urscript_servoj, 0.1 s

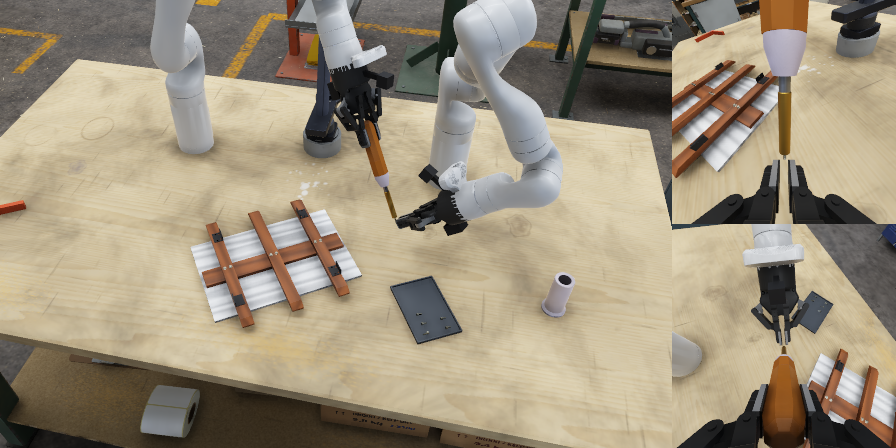R joints 81 16 3 109 27 30 -32, 236 156 244, 33 39 -86, 89 -43 14, 30. L joints -4 47 34 128 -55 75 -158, 311 263 85, -15 -74 -65, -92 35 -19, 8. Camera 1254 307 1014, -69 -15 -71, -21 98 0
servoj([1.4073, 0.2773, 0.0550, 1.9085, 0.4646, 0.5195, -0.5561]) # right
rq_move(164) # right
servoj([-0.0734, 0.8202, 0.5996, 2.2396, -0.9658, 1.3068, -2.7512]) # left
rq_move(231) # left

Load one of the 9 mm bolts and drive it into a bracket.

servoj([1.4045, 0.2548, 0.0479, 1.9080, 0.4569, 0.5410, -0.5462]) # right
rq_move(255) # right
servoj([-0.0935, 0.7805, 0.6080, 2.2112, -0.9148, 1.3209, -2.7076]) # left
rq_move(228) # left
